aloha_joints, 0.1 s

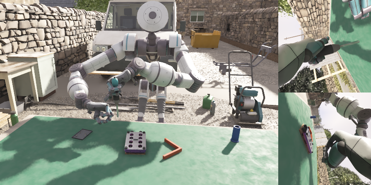R joints 78 56 -64 88 -19 30 32, 843 -213 119, 78 40 -48, -20 88 43, 0, tips 24 50 133, 28 65 135, 8 55 82. L joints 95 16 -61 89 22 -54 -32, 943 -118 320, 89 20 -41, -21 98 2, 0, tips 83 -119 98, 31 -42 95, 8 -40 77. Torso joints 422. Base. Camera 1922 125 689, -94 -12 -33, -13 99 0
[1.662, 0.277, -1.065, 1.562, 0.380, -0.937, -0.558, 0.00, 0.083, -0.119, 0.098, 0.031, -0.042, 0.095, 0.008, -0.040, 0.077, 1.357, 0.972, -1.122, 1.531, -0.331, 0.529, 0.558, 0.00, 0.024, 0.050, 0.133, 0.028, 0.065, 0.135, 0.008, 0.055, 0.082, 0.422, 0.000, 0.000, 0.000]

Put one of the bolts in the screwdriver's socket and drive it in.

[1.646, 0.275, -1.063, 1.590, 0.355, -0.957, -0.534, 0.00, 0.083, -0.118, 0.098, 0.031, -0.043, 0.089, 0.007, -0.045, 0.071, 1.336, 0.925, -1.077, 1.477, -0.353, 0.658, 0.429, 0.00, 0.025, 0.053, 0.131, 0.029, 0.062, 0.134, 0.008, 0.055, 0.082, 0.422, 0.000, 0.000, 0.000]
